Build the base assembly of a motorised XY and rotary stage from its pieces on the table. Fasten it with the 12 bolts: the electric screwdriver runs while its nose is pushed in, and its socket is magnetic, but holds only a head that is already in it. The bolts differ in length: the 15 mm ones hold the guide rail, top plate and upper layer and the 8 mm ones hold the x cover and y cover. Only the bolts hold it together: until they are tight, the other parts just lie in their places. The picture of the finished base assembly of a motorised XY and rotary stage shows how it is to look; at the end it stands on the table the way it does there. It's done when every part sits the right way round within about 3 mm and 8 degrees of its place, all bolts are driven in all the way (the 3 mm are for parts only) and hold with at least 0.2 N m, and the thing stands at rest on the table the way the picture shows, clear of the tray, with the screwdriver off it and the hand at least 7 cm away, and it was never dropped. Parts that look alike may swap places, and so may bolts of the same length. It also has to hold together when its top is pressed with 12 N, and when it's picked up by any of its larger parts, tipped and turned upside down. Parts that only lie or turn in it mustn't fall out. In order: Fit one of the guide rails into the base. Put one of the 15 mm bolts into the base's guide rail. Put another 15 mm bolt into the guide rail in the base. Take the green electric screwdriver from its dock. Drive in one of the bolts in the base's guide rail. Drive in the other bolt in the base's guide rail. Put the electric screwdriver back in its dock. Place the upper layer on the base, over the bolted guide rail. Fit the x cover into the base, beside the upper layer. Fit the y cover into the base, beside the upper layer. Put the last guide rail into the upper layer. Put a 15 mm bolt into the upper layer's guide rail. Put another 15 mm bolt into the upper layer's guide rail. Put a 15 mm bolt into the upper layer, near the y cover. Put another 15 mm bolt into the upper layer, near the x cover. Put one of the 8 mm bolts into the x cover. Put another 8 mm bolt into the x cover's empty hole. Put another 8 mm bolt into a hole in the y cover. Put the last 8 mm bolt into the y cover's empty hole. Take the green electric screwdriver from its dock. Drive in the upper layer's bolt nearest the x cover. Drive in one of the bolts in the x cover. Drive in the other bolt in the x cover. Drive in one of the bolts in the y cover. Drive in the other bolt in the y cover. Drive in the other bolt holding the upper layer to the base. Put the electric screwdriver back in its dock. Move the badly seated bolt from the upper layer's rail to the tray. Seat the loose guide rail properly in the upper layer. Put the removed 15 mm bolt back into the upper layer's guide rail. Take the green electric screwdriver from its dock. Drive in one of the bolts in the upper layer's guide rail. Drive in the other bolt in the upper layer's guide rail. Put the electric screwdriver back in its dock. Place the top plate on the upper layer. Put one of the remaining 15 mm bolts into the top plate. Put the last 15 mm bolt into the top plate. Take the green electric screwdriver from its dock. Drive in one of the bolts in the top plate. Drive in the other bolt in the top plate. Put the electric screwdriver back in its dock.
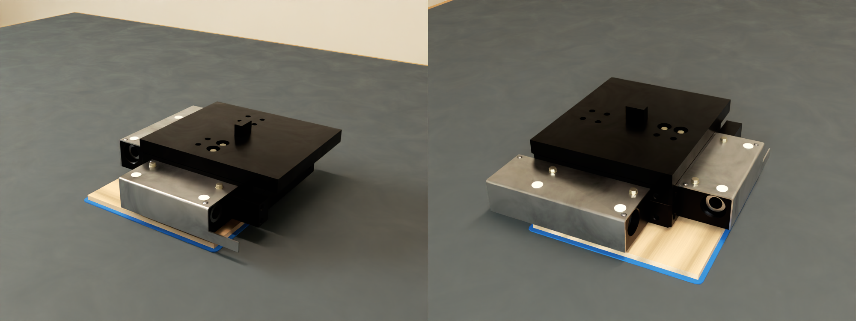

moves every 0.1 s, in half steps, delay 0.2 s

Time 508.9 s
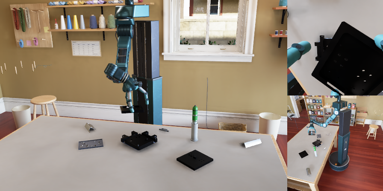C518 R490630608529596492406527479126t500445656i568539653m430540653e461599671

R559576541504468507500m531482504
R558576545507466507500
R557574548508466506500
R553570549508466506500
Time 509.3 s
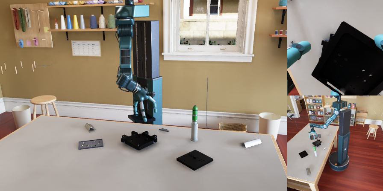C518 R503647616525597501412524459126t500445656i568539653m430540653e469601674

R546560547508466506500
R538548541507470505500
R530536530506480503500
R520524519503488503500
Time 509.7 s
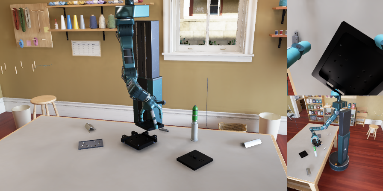C518 R513661627520597513424524440126t500445656i568539653m430540653e476600673

hold
R501500501
hold
hold
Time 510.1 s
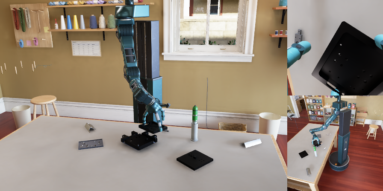C518 R517666630517597517428524435126t500445656i568539653m430540653e480598672

hold
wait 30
R499490499
R493478495497502503500
R475478485495504507500
